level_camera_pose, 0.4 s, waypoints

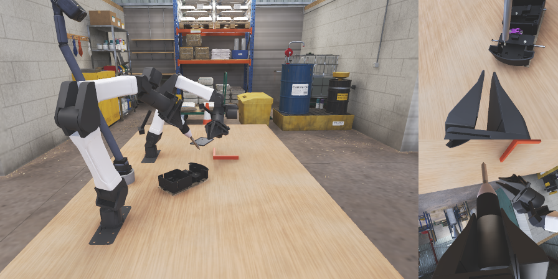R -125 249 1001, 71 54 46, -46 -14 87, 36. L 0 334 1118, -9 62 -78, -73 49 47, 12. Camera 498, 0 30 96, 100 1 0
R469562500571554546454486587036 L500583530491562422427549547012

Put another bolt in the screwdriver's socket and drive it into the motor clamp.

R464567494555569548435499576026 L493592519483574435458554573003
